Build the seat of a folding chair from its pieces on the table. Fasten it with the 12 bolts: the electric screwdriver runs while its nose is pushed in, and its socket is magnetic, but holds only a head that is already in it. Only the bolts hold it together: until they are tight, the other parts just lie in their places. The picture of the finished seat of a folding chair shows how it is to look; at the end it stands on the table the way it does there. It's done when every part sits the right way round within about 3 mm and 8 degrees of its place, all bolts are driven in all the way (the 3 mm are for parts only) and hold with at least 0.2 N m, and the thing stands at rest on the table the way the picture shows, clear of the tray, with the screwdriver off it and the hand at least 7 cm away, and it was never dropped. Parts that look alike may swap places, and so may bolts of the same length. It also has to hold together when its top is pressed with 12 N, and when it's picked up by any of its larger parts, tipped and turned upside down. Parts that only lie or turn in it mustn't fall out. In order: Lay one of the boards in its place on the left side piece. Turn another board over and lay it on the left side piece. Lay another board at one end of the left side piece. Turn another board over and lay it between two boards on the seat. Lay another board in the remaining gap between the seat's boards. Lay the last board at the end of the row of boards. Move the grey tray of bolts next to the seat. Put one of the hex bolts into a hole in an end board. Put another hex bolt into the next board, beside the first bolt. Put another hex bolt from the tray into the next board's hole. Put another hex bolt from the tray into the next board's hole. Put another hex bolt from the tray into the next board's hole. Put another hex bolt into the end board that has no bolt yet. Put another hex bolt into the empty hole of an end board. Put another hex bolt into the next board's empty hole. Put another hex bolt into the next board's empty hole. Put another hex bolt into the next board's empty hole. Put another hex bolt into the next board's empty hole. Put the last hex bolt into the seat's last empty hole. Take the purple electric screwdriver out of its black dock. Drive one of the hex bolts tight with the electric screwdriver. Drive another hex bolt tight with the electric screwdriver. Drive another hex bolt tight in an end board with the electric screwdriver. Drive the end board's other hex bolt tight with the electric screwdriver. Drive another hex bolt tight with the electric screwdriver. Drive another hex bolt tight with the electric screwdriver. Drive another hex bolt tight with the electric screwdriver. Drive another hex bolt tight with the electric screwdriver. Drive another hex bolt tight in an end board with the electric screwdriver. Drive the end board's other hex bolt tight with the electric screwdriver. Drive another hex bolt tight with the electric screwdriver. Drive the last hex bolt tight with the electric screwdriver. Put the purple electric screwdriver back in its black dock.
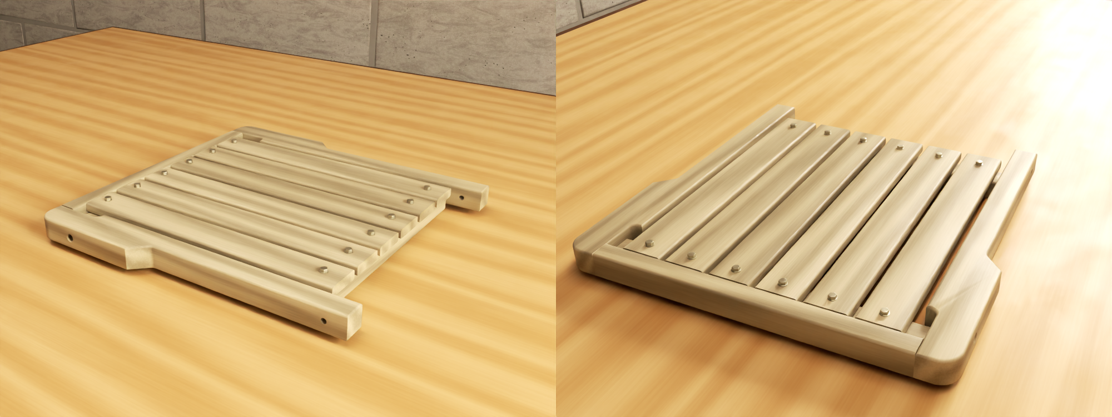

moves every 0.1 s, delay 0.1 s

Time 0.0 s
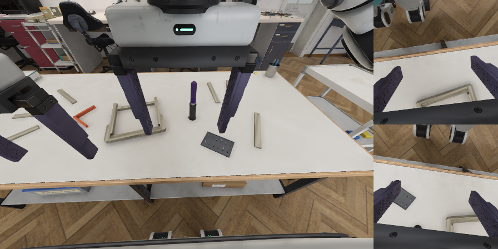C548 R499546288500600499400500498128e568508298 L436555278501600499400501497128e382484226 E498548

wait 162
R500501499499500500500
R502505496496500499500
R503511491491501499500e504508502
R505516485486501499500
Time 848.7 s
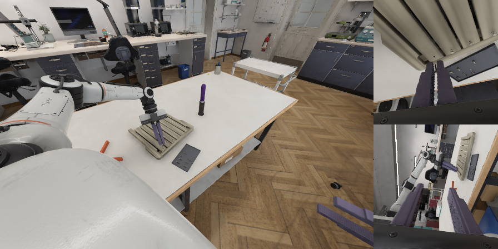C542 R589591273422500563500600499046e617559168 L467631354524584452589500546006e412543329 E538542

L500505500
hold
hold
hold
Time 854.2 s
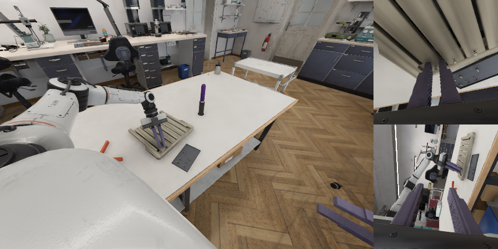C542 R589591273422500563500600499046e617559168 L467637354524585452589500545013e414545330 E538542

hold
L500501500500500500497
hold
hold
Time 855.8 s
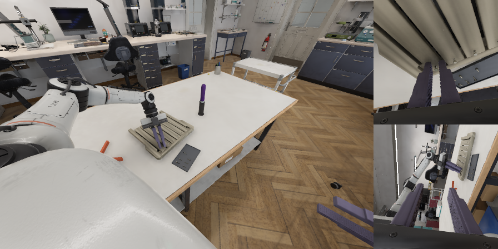C542 R589591273422500563500600499046e617559168 L467637354524585452589500545013e414545330 E538542

hold
hold
hold
L500495500500499501500
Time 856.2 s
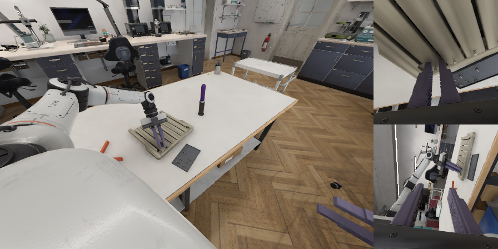C542 R589591273422500563500600499046e617559168 L467637354524585452589500545013e414545330 E538542

L501486500501496502500
L503483500503490503505
L505488500505481506500
L506495500506475508500
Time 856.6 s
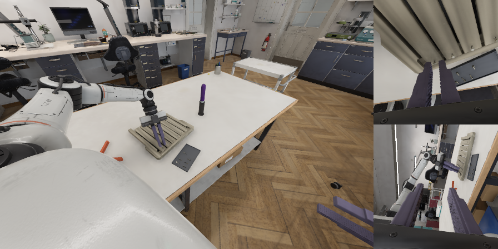C542 R589591273422500563500600499046e617559168 L467632354525586456585502552013e410543328 E538542

L507500500506473509500
L506502500506472509500
L505502500507472509500
L504502500506472510500
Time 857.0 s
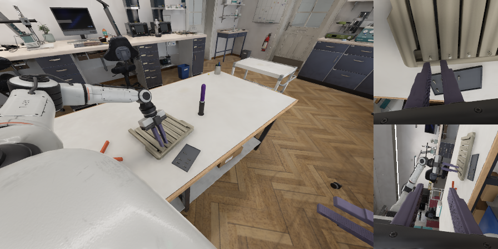C542 R589591273422500563500600499046e617559168 L470632354526593475557505582018e401541322 E538542

L504502499504472510500
L504502499503471511500
L504502498501471511500e510496508
L503502497499472511500
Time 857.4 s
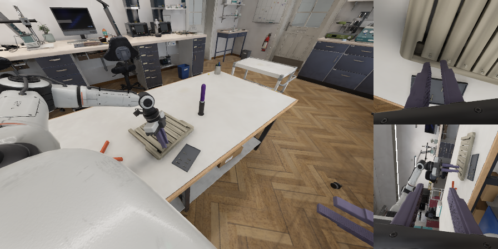C542 R589591273422500563500600499046e617559168 L472632354518598493517504598018e400540320 E538542

L502502496498472512500
L502502495497472512500
L503501495497472511500e522498515
L503501495496472511500
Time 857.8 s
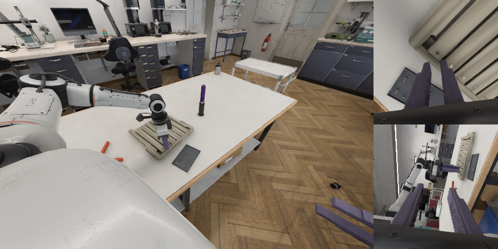C542 R589593273422500562500600499046e617560169 L473634352503600495474506596018e407541326 E538542

L504500495495472510500
L504501493493471510500
L504501493492471509500
L506500493491472507500e517500508
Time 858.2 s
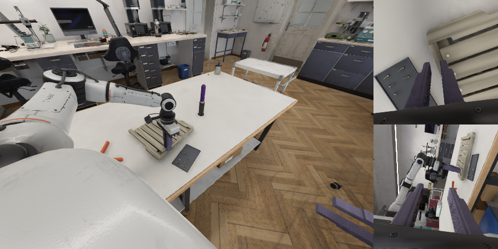C542 R589592273422500563500600499046e617559169 L475634350491599486435505575018e417540331 E538542

L506500492490473505500
L507499492490473505500
L507499492490472505500
L507500492489472504500
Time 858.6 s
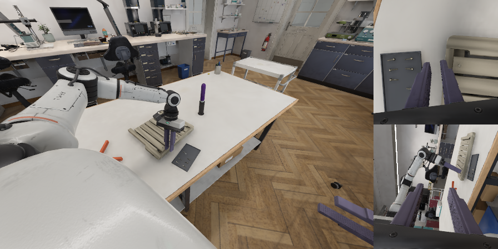C542 R589590273422500563500600499046e617559168 L478633346492594467409506540018e423540334 E538542

L509500493489473502500
L509500493489473501500
L510499493489472499500e493504497
L511499494489472497500
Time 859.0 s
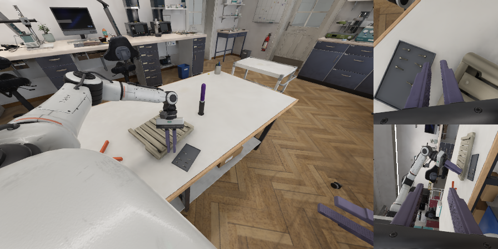C542 R589590273422500563500600499046e617559168 L481633343505587451400505498018e424543334 E538542

L511500495489472496500
L511500496489472495500
L511498497490472495500
L511498497490473495500
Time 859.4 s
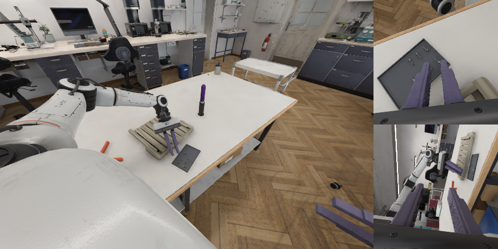C542 R589592273422500563500600499046e617560169 L486634341533577445411506455018e418547331 E538542

L511500498491475495500
L509504499493479495500
L505507499495486496500
L502508499497492498500
